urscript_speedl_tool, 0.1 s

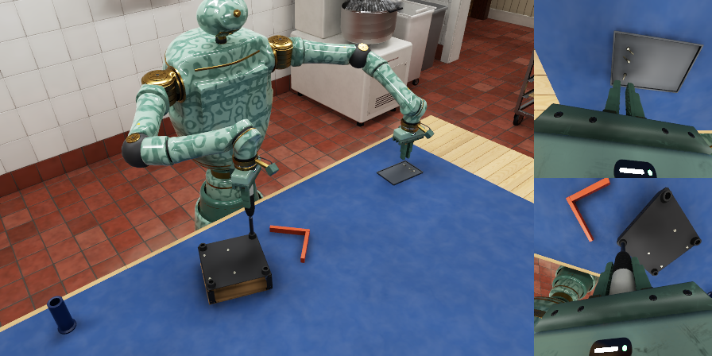R -89 792 994, 0 100 0, -31 0 -95, 30. L 490 961 1444, 0 100 0, -91 0 -41, 11. Base. Camera 1008, -3 59 81, 100 5 0

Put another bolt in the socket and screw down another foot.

speedl(in_tool([0.000, 0.000, 0.000, 0.00, 0.00, 0.00]), a=5) # right
rq_move(255) # right
speedl(in_tool([0.012, 0.000, 0.015, 0.00, 0.00, 0.00]), a=5) # left
rq_move(230) # left
set_base([0.000, 0.000, 0.00])
